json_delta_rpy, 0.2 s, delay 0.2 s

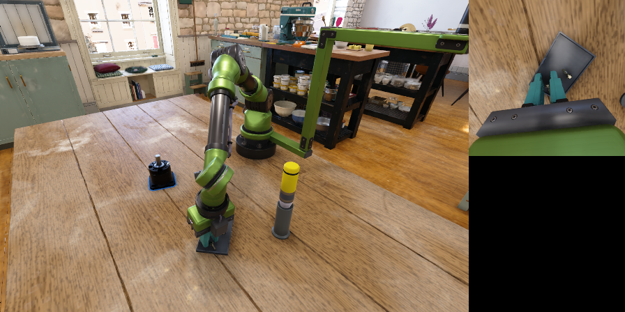R 411 281 19, -1 -19 -98, -100 5 0, 17. Camera 601 621 494, -53 -67 -52, -79 61 1

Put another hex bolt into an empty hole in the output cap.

{"arm": {"grip": 0.00}}
